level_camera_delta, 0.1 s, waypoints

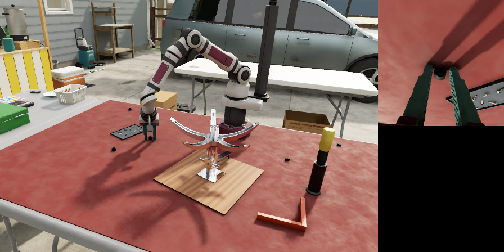R -159 542 1100, -4 91 42, -100 0 -8, 26. Camera 557, 1 40 92, 100 -3 0

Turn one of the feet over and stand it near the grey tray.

R500500500500500499500
